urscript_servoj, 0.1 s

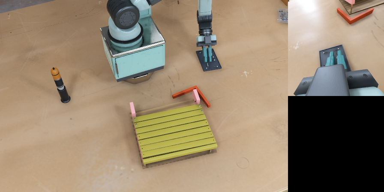R joints -92 68 7 103 114 -60 -7, 100 361 31, 74 -21 -64, -27 -96 0, 12. Camera 1105 -281 1219, -60 17 -78, 33 94 -5
servoj([-1.6136, 1.1790, 0.1294, 1.8027, 1.9951, -1.0470, -0.1228])
rq_move(222)

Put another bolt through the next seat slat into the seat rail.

servoj([-1.6151, 1.1860, 0.1284, 1.7978, 1.9945, -1.0464, -0.1208])
